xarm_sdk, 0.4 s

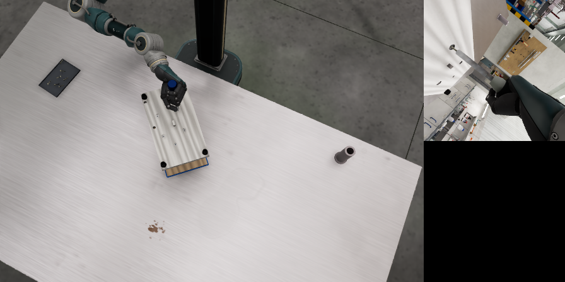R 562 177 295, 96 27 -10, -28 95 -13, 0, tips 35 64 102, 20 38 68, 5 37 68, -10 32 63, -22 31 61. Base. Camera 885 477 1310, -28 -13 -95, -44 90 1
arm.set_servo_cartesian([561.8, 177.3, 294.9, -127.2, 80.8, -111.4])
arm.set_gripper_position(0)
arm.move_thumb(35.1, 63.8, 102.4)
arm.move_index(20.0, 37.7, 68.3)
arm.move_middle(5.5, 36.6, 68.1)
arm.move_ring(-9.7, 32.2, 63.3)
arm.move_little(-21.8, 31.0, 60.7)
base.move(0.0, 0.0, 0.0)

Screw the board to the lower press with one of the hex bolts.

arm.set_servo_cartesian([561.6, 176.8, 290.9, -128.5, 80.6, -112.5])
arm.move_thumb(34.5, 65.4, 101.4)
arm.move_index(20.4, 44.6, 57.2)
arm.move_middle(6.3, 42.6, 57.1)
arm.move_ring(-10.1, 41.3, 54.4)
arm.move_little(-21.8, 40.0, 49.7)
